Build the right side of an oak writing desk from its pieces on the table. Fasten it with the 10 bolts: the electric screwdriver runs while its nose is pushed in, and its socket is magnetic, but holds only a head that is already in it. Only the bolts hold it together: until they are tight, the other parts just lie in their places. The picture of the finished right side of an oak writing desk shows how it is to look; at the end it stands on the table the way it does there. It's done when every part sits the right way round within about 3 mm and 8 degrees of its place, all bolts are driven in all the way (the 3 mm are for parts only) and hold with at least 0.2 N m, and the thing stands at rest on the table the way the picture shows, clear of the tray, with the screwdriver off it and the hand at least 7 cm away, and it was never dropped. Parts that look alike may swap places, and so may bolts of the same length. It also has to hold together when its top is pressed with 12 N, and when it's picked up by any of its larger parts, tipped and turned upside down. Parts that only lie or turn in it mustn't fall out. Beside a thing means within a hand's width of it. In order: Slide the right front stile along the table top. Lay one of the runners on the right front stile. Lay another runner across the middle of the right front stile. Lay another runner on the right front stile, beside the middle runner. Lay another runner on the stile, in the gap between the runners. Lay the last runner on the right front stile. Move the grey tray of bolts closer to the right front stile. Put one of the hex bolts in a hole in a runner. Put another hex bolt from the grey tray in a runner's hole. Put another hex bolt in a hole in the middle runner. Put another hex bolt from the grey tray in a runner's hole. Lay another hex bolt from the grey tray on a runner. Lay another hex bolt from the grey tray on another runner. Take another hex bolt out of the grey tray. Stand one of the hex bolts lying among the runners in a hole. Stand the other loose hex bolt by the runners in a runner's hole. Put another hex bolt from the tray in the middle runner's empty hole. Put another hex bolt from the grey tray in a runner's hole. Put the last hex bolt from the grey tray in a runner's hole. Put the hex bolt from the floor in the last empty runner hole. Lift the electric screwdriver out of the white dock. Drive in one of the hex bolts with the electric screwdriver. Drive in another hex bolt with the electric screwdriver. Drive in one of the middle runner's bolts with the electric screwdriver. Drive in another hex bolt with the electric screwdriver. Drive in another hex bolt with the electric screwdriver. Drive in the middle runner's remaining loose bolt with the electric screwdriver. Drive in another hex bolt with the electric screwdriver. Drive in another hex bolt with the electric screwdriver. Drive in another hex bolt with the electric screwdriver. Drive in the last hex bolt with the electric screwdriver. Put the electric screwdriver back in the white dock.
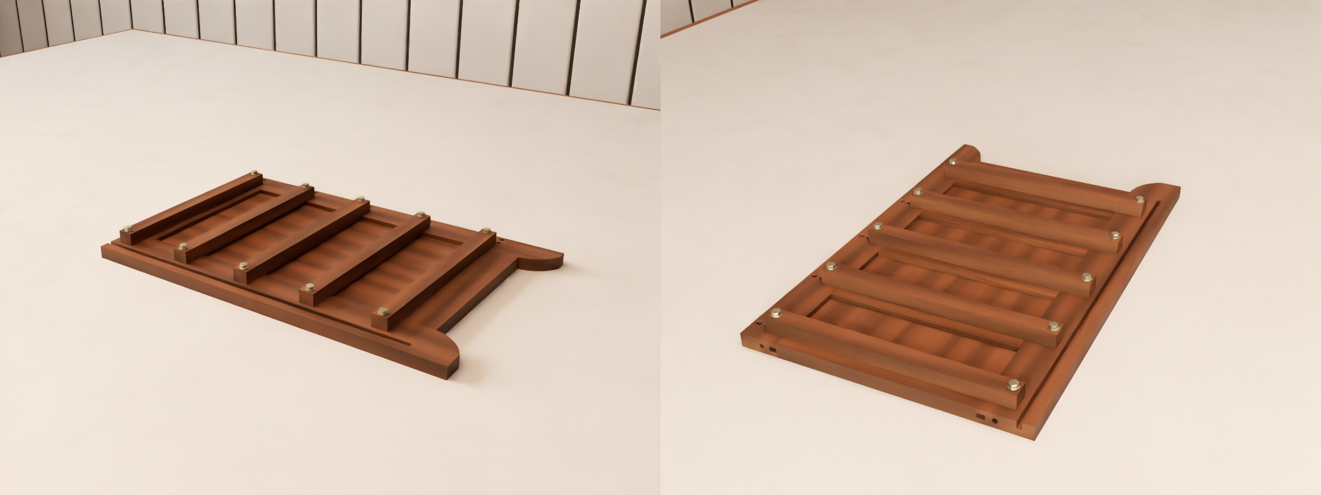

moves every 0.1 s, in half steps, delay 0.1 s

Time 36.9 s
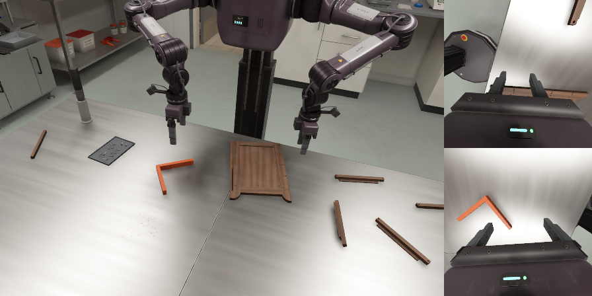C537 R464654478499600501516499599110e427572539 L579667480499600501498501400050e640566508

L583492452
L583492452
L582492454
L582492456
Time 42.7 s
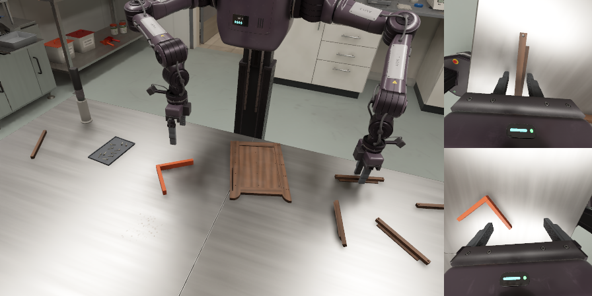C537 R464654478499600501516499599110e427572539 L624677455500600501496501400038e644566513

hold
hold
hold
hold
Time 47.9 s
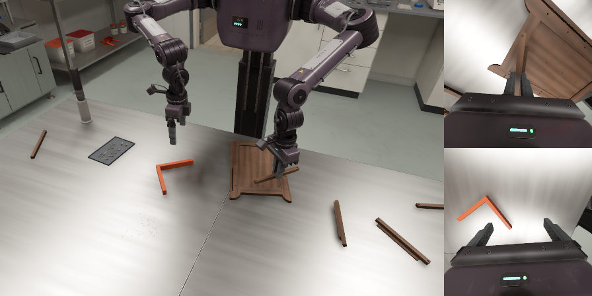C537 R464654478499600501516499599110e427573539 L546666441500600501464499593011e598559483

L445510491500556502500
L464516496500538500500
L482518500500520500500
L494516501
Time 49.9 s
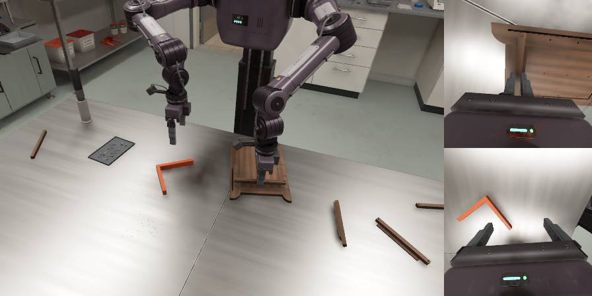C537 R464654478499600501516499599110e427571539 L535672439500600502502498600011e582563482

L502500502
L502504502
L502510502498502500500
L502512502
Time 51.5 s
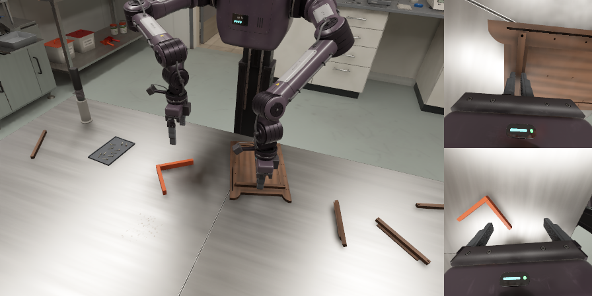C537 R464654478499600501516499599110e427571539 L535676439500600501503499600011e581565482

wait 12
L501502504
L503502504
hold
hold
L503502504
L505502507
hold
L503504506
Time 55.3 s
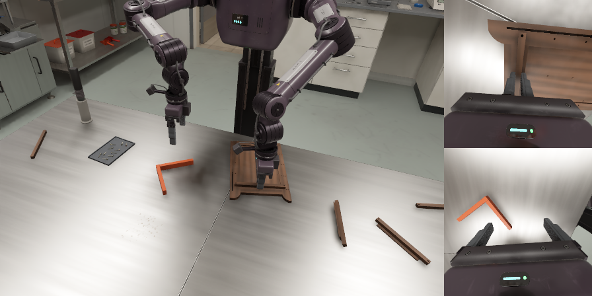C537 R464654478499600501516499599110e427571539 L536676439500600501503499600017e582565482

hold
hold
hold
L502498502
hold
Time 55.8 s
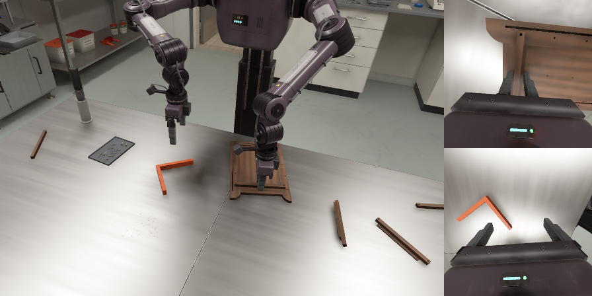C537 R464654478499600501516499599110e427571539 L536677439500600501503499600024e582566482

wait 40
L500496502
L500490502
L504482502
L510472503
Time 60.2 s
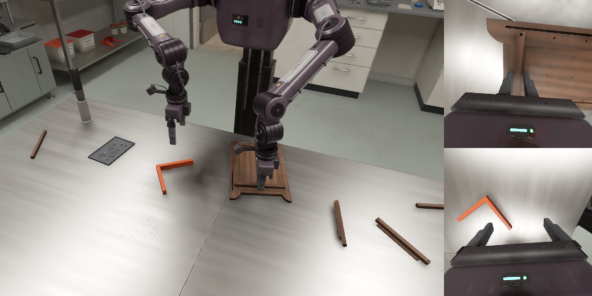C537 R464654478499600501516499599110e427571539 L536676439500600501503499600024e582565482

L520464500
L538462499
L557462495
L575466493
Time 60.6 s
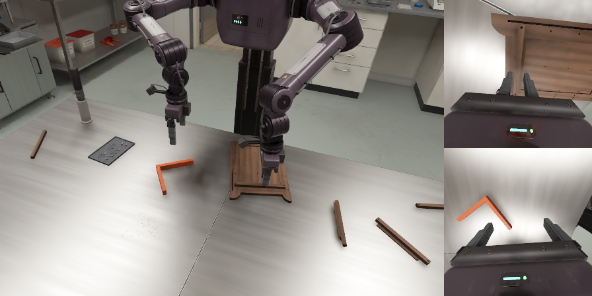C537 R464654478499600501516499599110e427571539 L540669439500600501503499600024e588560482

L586470493
L587474495498500500500e565496514
Re505504495 L583476496
L573480497
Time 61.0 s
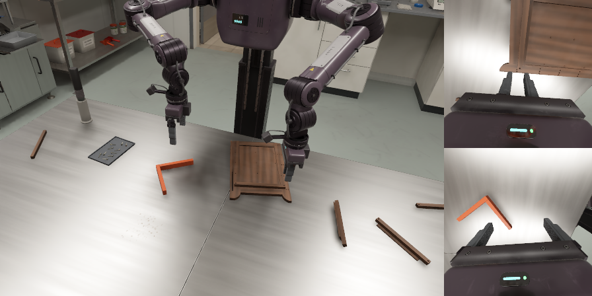C537 R464654478499600501516499599110e427571539 L558662437500600500503500600024e603556485

L555484499
L532486498
L518494500
L506496501
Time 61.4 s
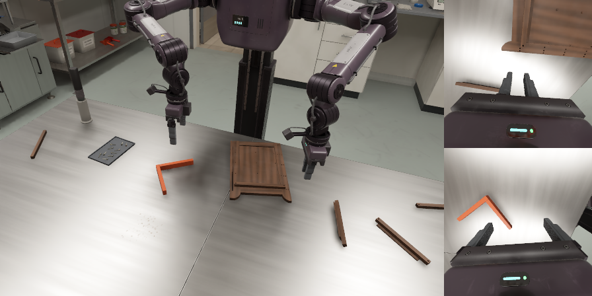C537 R464654478499600501516500599110e427572539 L570659436500600500503500600024e613555488

hold
hold
hold
hold
B500505500
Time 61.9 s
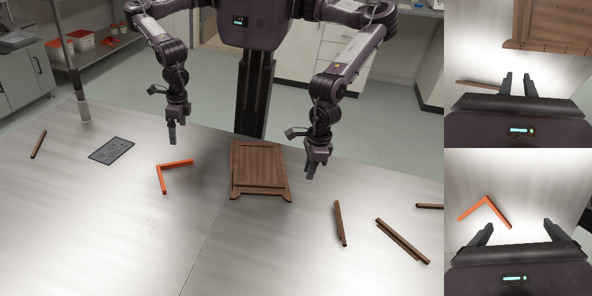C537 R464654478499600501516499599110e427572539 L571659436500600500503500600024e613555488

B500515500
B500527500
B500538500
B500547500
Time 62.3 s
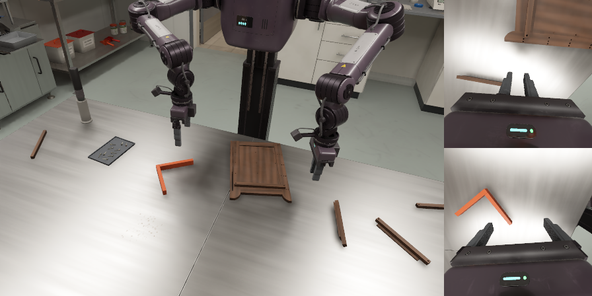C537 R471654476500600500516500599110e433572537 L578659433500600500503500600024e618555486

L508500501 B500552500
B500554500
B500554500
B500552500
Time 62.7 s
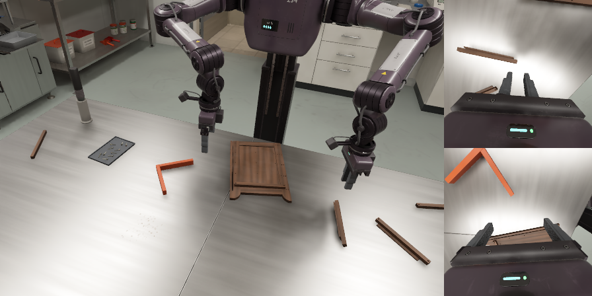C537 R494654468499600501516499599110e454572530 L601659425500600500503500600024e640555479

B500546500
B500538500
B500528500
B500516500
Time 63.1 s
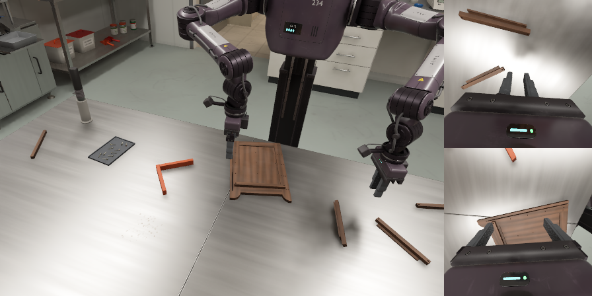C537 R513654461499600501516499599110e473572523 L620659419499600500503500600024e659555472

hold
hold
hold
hold
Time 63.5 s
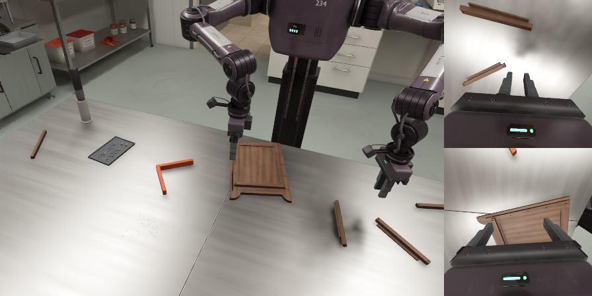C537 R514654461499600501516499599110e477572522 L621659418500600500503500600024e663555471

hold
hold
hold
hold
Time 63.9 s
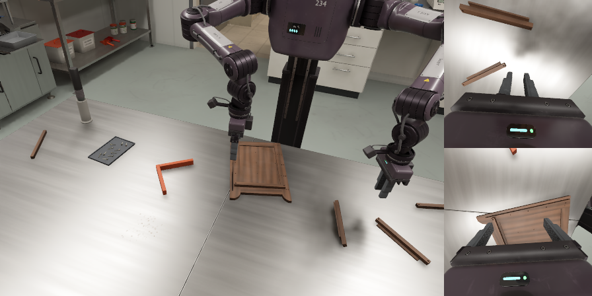C537 R515654461499600501516499599110e477572522 L622659418500600500503500600024e663555471

hold
hold
hold
hold
hold
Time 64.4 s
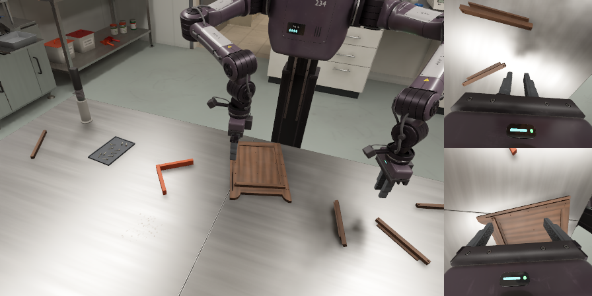C537 R514654461499600501516499599110e477572522 L622659418500600500503500600024e663555471

L501498504500500500526
L509498505
L520500504
L538500505
L556500507
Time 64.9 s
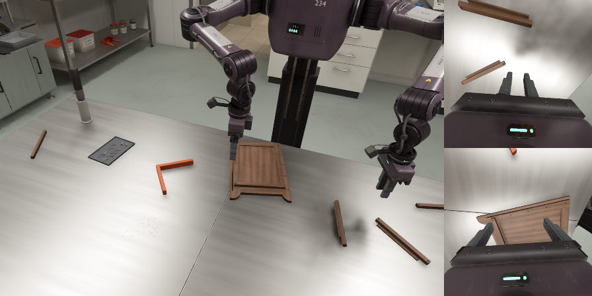C537 R514654461499600501516499599110e477572522 L624659418500600500503500600024e664555471

L573502509
L585506513
L591506513
L591504513
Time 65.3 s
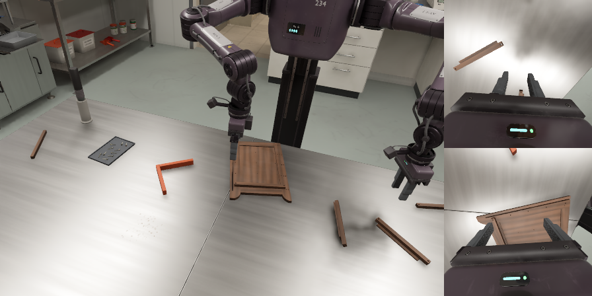C537 R514654461499600501516499599110e477572522 L639660420500600500503500600048e674555477

L591504511
L592506509e533514526
L591506511
L587504513500498498500
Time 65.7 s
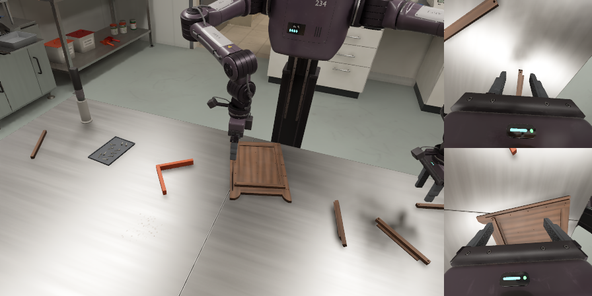C537 R514654461499600501516499599110e477572522 L660662422499600500503500600050e684557484

L573500511
L559502509
L539500507
L522500505
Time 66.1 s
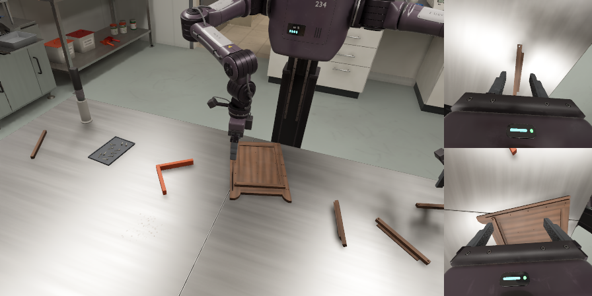C537 R514654461499600501516500599110e477572522 L677663424500600500502500600050e689558489

L508498503
hold
hold
hold
hold
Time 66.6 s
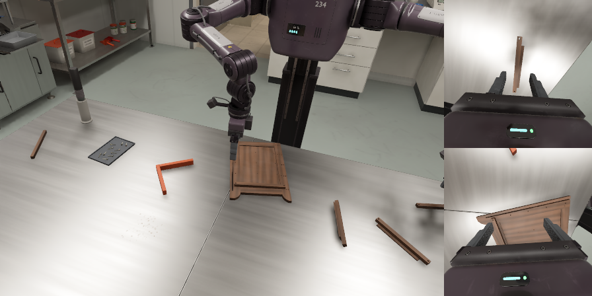C537 R514654461499600501516499599110e477572522 L680663424500600500502500600050e689559490

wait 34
L500498502500500500488
L500502502
L500508502
L500522502
L502536502500502500500
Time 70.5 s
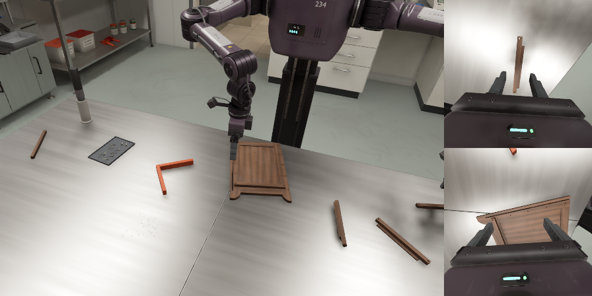C537 R514654461499600501516499599110e477572522 L680664424500600500502500600050e689559489

L504542500
L506538499498502502500
L504530500
L501522504
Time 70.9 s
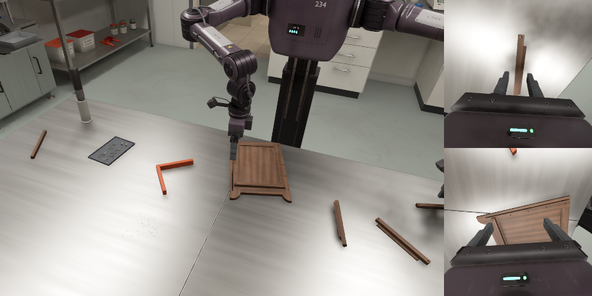C537 R514654461499600501516499599110e477572522 L681673423500600500503500600038e686562486

L500514504
L500508504
L500504504
hold
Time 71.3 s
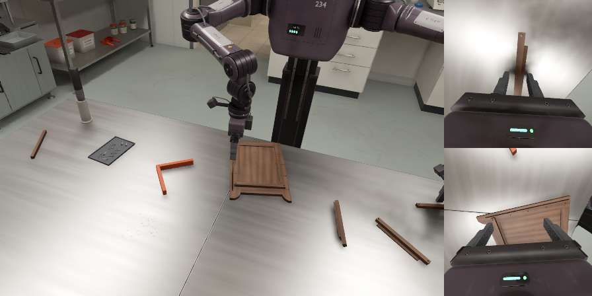C537 R514654461499600501516499599110e477572522 L681678424499600500503500600038e685564486

hold
L498496502500500500462
hold
hold
hold
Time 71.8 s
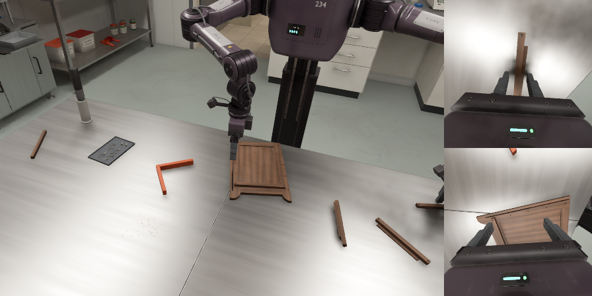C537 R514654461499600501516499599110e477572522 L681678424499600500503500600038e685564485

hold
hold
hold
L500498504
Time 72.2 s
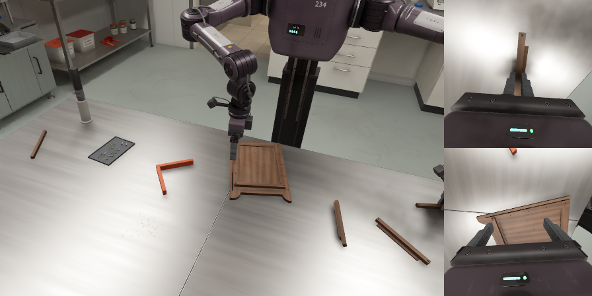C537 R514654461499600501516499599110e477572522 L681678423499600500503500600011e685564485

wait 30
R498498504 L500496504
R491498505e500490500 L500490502
R481498508 L498484502
R462498511e485480510 L489476505
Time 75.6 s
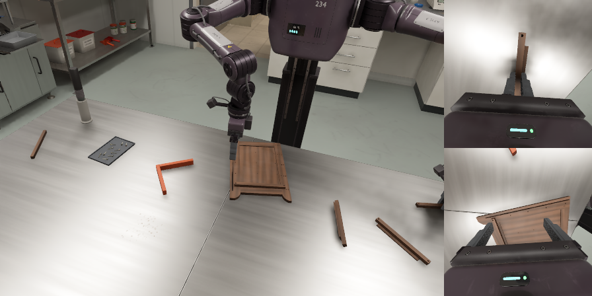C537 R514654461499600501516499599110e477571522 L681677424499600500503500600011e685563485

R448500516e478472517 L479470509
R431498518e473460523 L460468513
R421498522e473452525 L441474519e502490500
R414498524e476454527 L422484527
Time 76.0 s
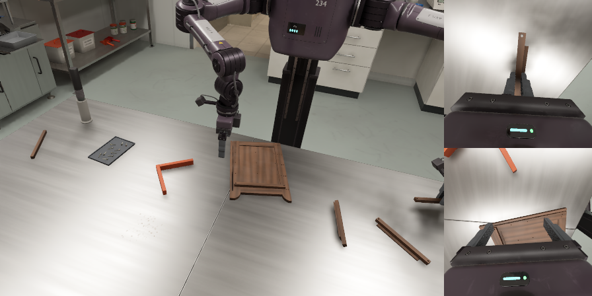C537 R503654463499600501516500599110e471565526 L676672425499600499503501600011e688561488

R415498522e479464526 L408490529e489492489
R415504522 L401496532
R419500518 L403496532
R430496515 L400492530
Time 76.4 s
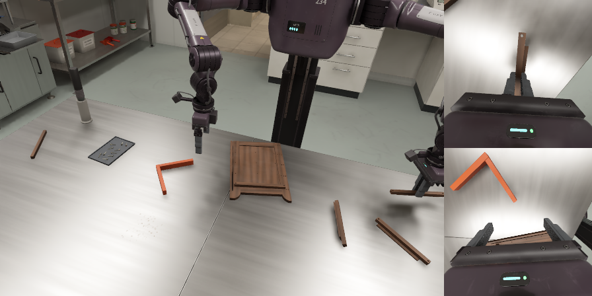C537 R484655468500600501516499599110e465558534 L657670431500600500503500600011e687560487

R443500517 L403494534
R462500513 L405492535
R477498507 L405494537e460498467
R490498503 L405494533
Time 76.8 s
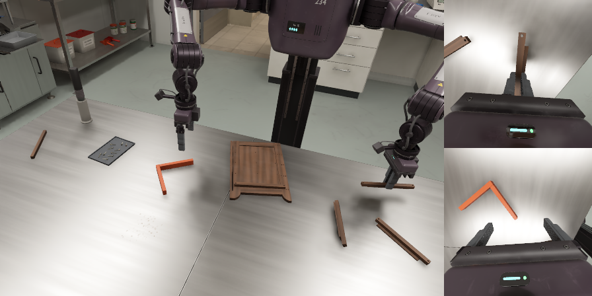C537 R472654471500600501516499599110e462558539 L636669437500600500503500600011e682560482

L406494531
L406496531
L404496530e436504464
L404496530
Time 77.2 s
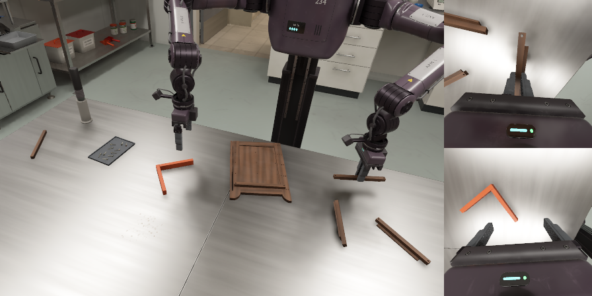C537 R470654471500600501516499599110e462557539 L615668444500600500503500600011e671561475

L404496530498498502500
L403496532
L405496535
L406496531e412506479
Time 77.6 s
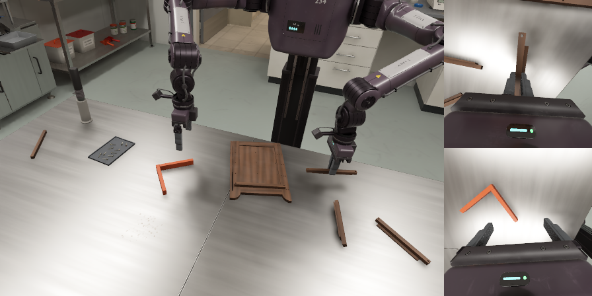C537 R470654471500600501516499599110e462557539 L593667451499600499502501600011e657563468

L408496529
L407496531
L407498535
L405496533
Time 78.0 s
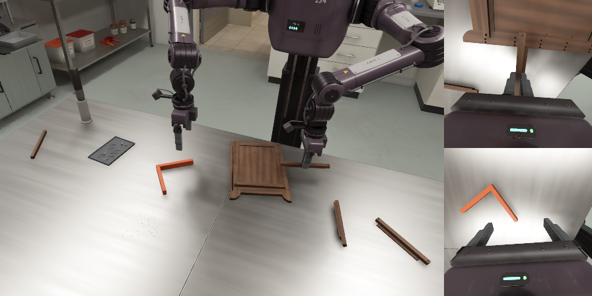C537 R470655471500600501516499599110e462557539 L572667457499600499502501600011e638564465

L404496530
L406496531
R502498502 L409498531
L426504527
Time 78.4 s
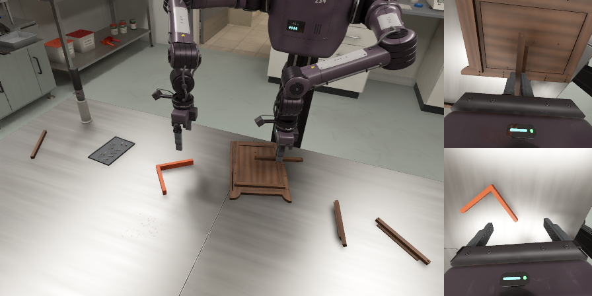C537 R470655471500600501516499599110e462557539 L550667464500600499502501600011e618567467

L447514522
L468520514
L483520508
L494514503
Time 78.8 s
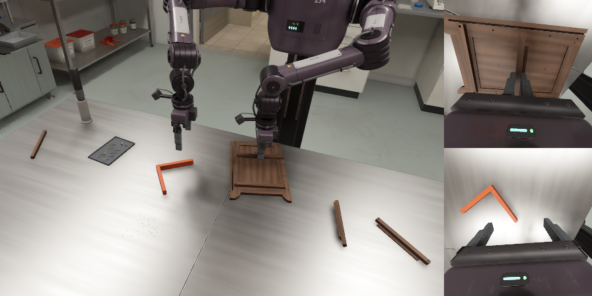C537 R470655471500600501516499599110e462557539 L537669468499600499502501600011e605570471

L500510502
hold
hold
hold
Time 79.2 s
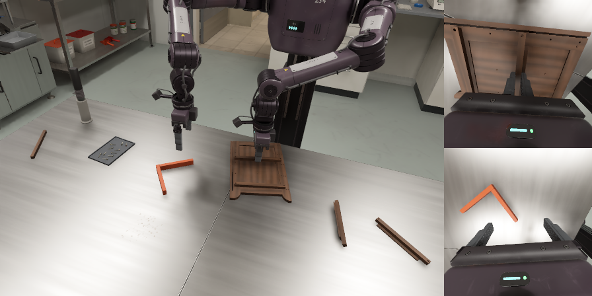C537 R470654471500600501516499599110e462557539 L536672469499600499502501600011e604572472

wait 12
L502500502
L502504502
L504510500
L504514500498500500500
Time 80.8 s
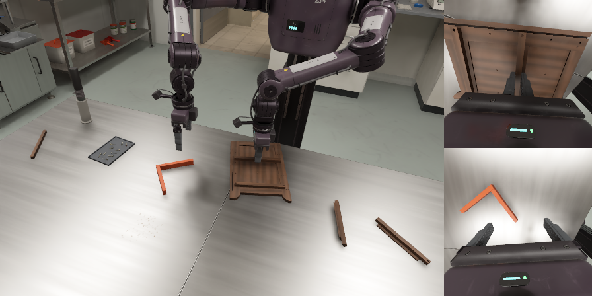C537 R470655471500600501516499599110e462557539 L536673469499600499502501600011e604572472

L504512500
L502508502
L502506502
L502504502
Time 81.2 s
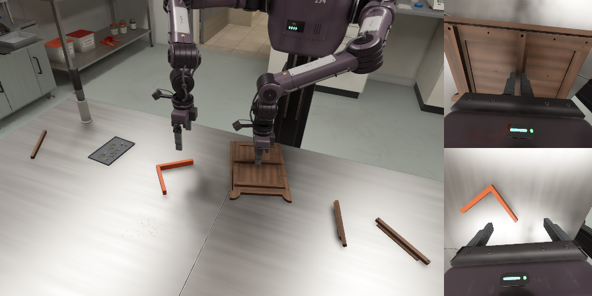C537 R470654471500600501516499599110e462557539 L536676469500600498502502600011e603573473

L502504502
L502504502
hold
hold
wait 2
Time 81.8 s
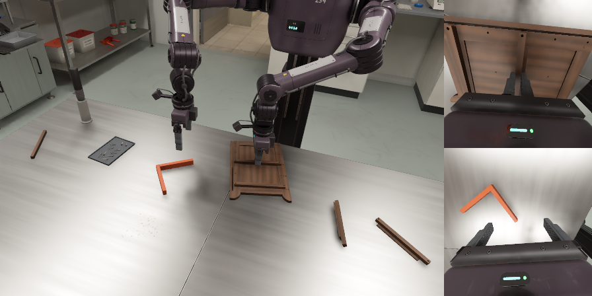C537 R470654471500600501516499599110e462557539 L536676468499600498502502600011e603574473

hold
hold
hold
hold
hold
hold
hold
hold
hold
hold
hold
hold
hold
L504502502
hold
hold
hold
L506502503
hold
hold
L506504503
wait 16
L506504503500500500514
L506504503500500500513
hold
hold
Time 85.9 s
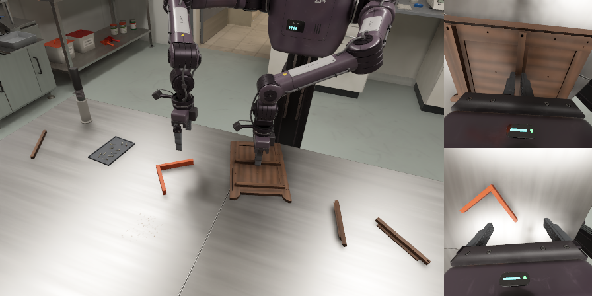C537 R470654471500600501516499599110e462557539 L536676469499600498502502600011e603574473

hold
hold
hold
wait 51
R506498501 L502496502
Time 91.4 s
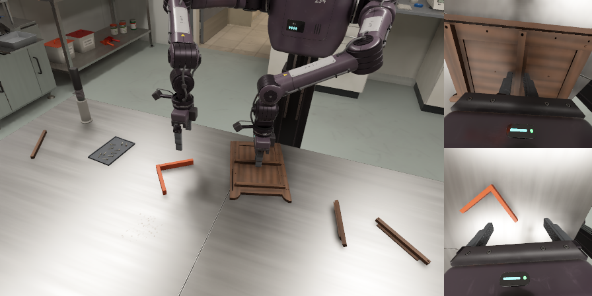C537 R470654471500600501516499599110e462557539 L536677469500600498502502600024e603574473

R510498497 L504488500
R515498496 L504476497
R515498496 L509468491
R514498498 L520460482
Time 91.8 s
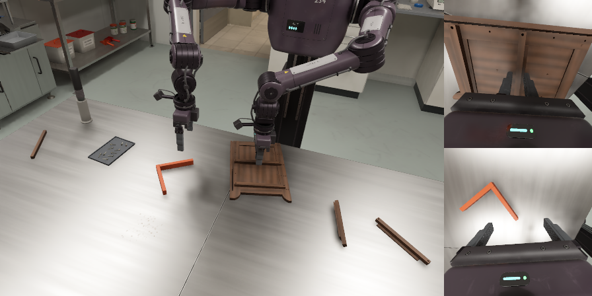C537 R472655470500600501516499599110e463557538 L537673468499600498503502600024e604573472

R514498500 L530456469
R510498499 L540458455
L548460441502500500500
L554462436
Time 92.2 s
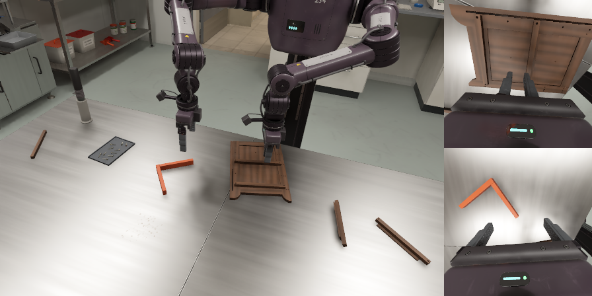C537 R474654469500600501516499599110e463557537 L544664460499600498503502600024e611567469

L557462434
L554460436
L554460436500500498500e527464495
Re505502493 L555460434e521458497
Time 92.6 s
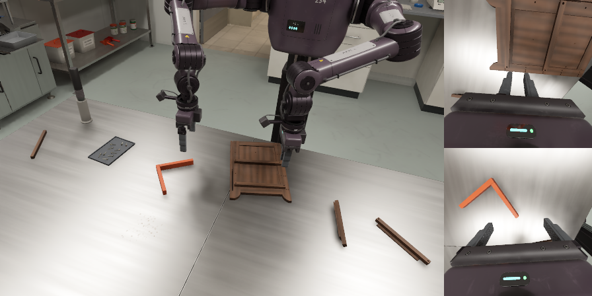C537 R474655469500600501516499599110e463558537 L557655443500600499502501600024e623558465

L555456434
L555458434
L554466440
L545466447
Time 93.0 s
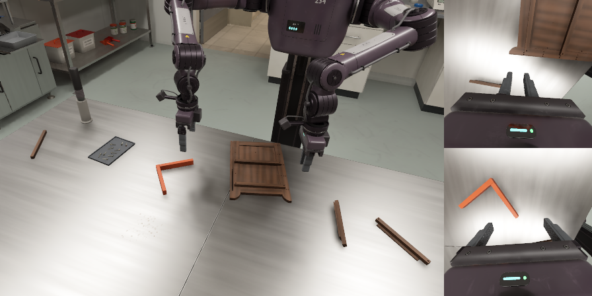C537 R474655470500600501516499599110e463557537 L567647430500600499503501600024e628553465

L537472458
L528482473
L518490486
L509494493
